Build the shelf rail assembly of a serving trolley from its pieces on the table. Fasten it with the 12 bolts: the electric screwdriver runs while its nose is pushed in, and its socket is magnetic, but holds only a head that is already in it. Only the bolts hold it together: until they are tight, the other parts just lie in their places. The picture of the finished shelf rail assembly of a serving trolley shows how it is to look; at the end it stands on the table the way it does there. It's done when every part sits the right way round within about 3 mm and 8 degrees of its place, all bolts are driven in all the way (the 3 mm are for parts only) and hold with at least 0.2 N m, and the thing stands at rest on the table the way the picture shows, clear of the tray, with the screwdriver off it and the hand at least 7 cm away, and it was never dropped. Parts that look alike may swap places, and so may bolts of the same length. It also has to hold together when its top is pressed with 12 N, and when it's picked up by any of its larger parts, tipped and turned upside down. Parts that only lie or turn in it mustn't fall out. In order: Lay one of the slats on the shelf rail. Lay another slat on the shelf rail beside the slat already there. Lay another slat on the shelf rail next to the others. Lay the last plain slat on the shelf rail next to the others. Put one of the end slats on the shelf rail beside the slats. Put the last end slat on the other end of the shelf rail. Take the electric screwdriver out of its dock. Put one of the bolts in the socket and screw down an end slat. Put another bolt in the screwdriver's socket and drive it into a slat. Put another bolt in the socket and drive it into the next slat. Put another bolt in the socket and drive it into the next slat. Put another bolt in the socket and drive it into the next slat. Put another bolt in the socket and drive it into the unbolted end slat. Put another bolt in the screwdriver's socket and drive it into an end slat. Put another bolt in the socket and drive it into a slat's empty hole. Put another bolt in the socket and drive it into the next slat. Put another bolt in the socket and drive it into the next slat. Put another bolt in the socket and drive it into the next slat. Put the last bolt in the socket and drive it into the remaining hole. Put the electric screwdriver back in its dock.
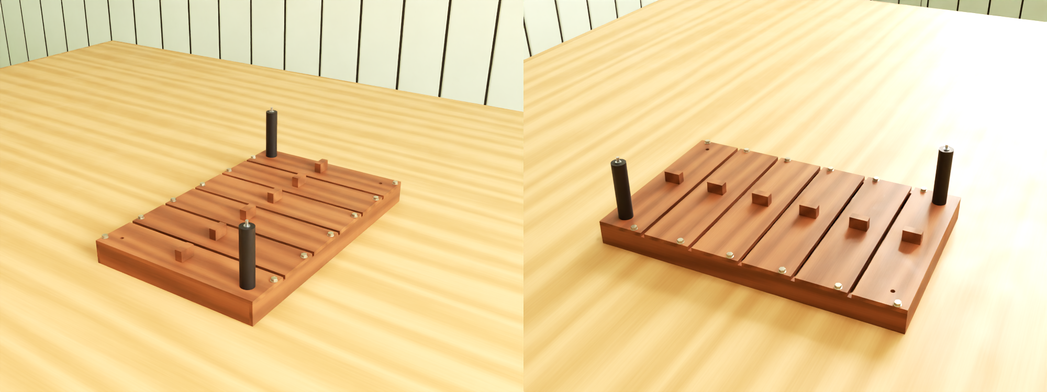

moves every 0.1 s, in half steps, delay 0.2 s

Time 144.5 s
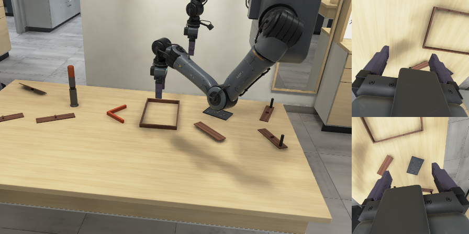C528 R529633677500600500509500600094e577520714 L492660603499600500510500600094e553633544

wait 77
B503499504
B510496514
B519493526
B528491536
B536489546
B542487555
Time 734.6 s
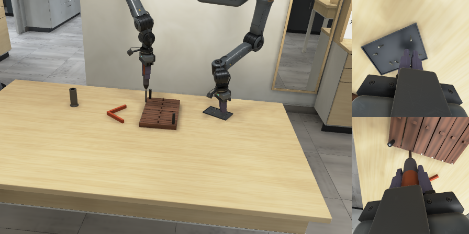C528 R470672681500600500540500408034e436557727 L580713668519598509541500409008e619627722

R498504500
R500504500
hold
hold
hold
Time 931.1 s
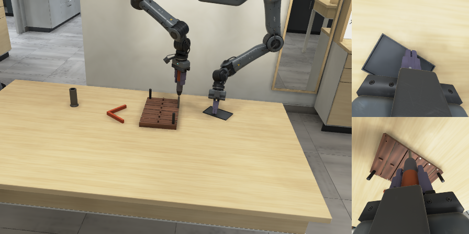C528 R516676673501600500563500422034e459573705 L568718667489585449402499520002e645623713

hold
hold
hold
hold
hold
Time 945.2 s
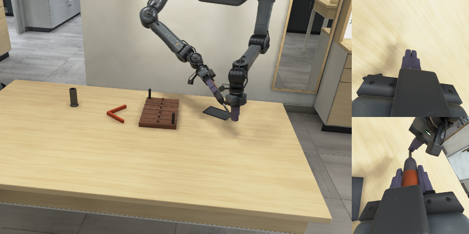C528 R563672637547551428467434432034e471600719 L583692605508599487415499447001e619621692

R500500500473472541500
R500498498486486520500
R500498498
hold
L500500502
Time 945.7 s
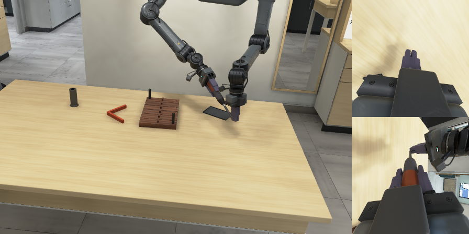C528 R563672637547551428514415449034e471594712 L583692605508599487415499447002e619621691

hold
hold
L500502500500500500514
L500502500500500500510
hold
hold
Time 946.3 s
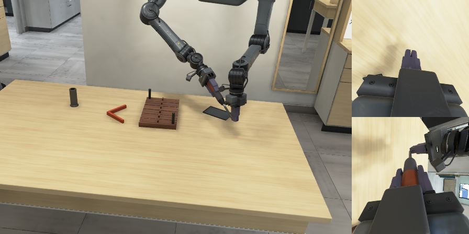C528 R563672637547551428514415449034e471594712 L583692605508599487415499447002e619621692

hold
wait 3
R500498502
R496496504
R493492509
R489486513
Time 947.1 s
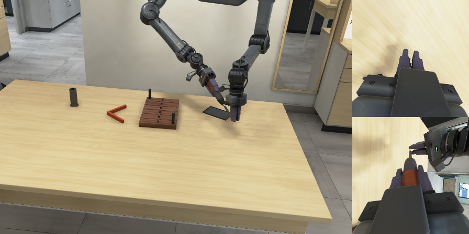C528 R563672637547551428514415449034e471594712 L583692605508599487415499447012e619621692

R490484515
R491488513
R495490509e490492499
R496494504
hold
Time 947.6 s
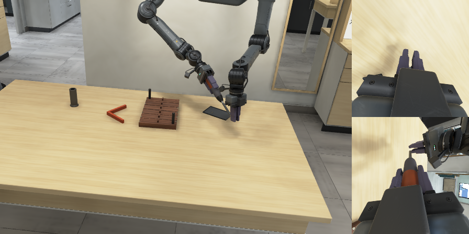C528 R561670641547551428514415449034e467593714 L583692605508599487415499447012e619621692

hold
hold
hold
hold
hold
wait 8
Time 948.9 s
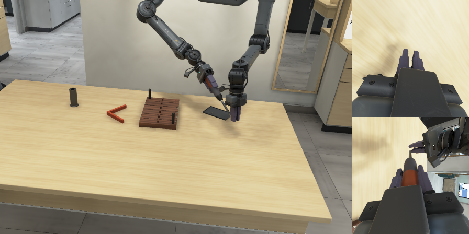C528 R560669641547551428514415449034e467592713 L583692605508599487415499447012e619622692

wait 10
L500500500500500500497
R493494507502500502500 L497500508500504500500
R484488518507500505500 L492500521500508500506
R470478534515500508500 L487504542500518500500
R455470550524500513500 L483506562500526500500
R445466561530500519500e442436507 L477508581500534502500
R441466567535500522500 L474510592498540502500
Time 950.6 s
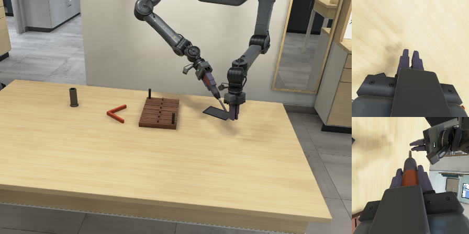C528 R556667646545557431517419444034e461588714 L582693610507599486412499453007e621623696

R439470567537500524500 L473514594498540500500
R439476566537500522500 L473518594498540500500
R439490564537500524500e492454481 L470524592498540500500
R441502563537500524500 L473532596498540500500
R443512561537500524500 L473538596496540500500e547494521
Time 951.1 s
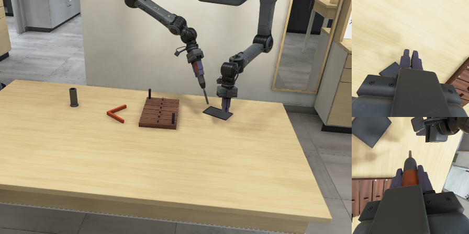C528 R540659664530584455532447421034e449572715 L575696635500599483401498488008e631625713

R443522563537500526500 L471542596496542500500
R448530554535500524500 L474546586496538500500
R453534548531500521500 L479548575496532500500
R464526536522500516500 L484538556498524500500
R478516523515500508500 L488524536500516500500
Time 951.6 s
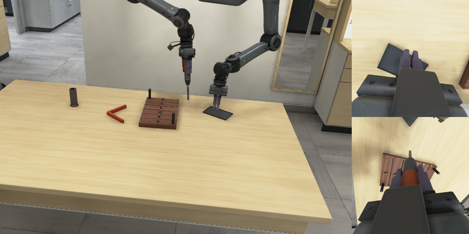C528 R525663681508599488540485409034e453566708 L567707661494598481404499527008e643624717

R489508509 L494512515
R496502502502500502500
hold
R500498500 L500500500
hold
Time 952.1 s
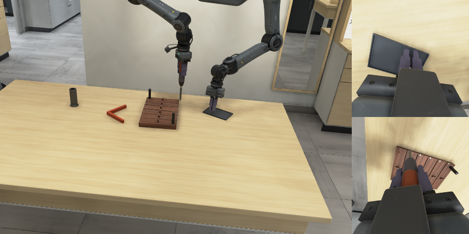C528 R519668686501600500540500408034e455567706 L564713670491598481408500539008e644624716

hold
hold
hold
hold
hold
hold
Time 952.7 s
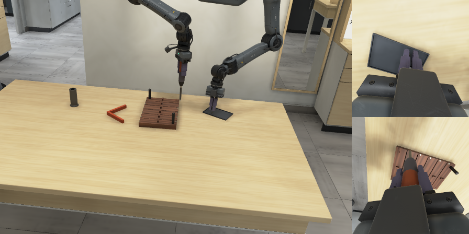C528 R519668686501600500540500408034e455567706 L564713670491598481408499539008e644624716

hold
hold
hold
hold
hold
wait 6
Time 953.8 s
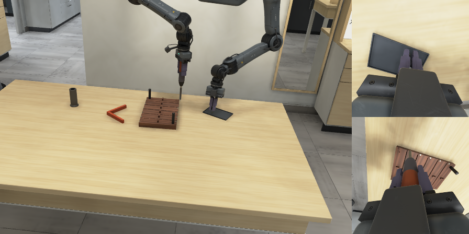C528 R519668686501600500540500408034e455567706 L564713670491598481408499538008e644624716

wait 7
R498500500
R496502500
R494504499
R492508499e498498500
R490512499
R492512499
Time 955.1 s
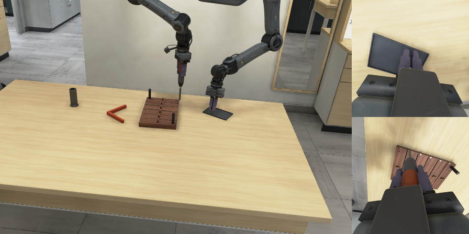C528 R518669686501600500540500408034e455568707 L564713670491598481408499538008e644624716

R496510498
R498508500
R498506500
hold
hold
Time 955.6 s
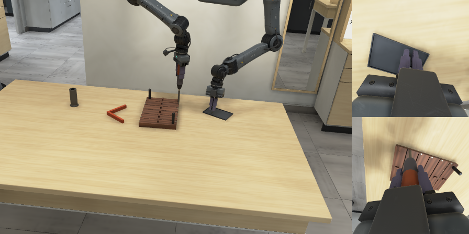C528 R517672686501600500540500409034e454569708 L565713670491598481408499538008e644624716

hold
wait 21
R500500500 L500504500
R500502500 L498510498
R500504500 L498516498
R500504498 L500518498
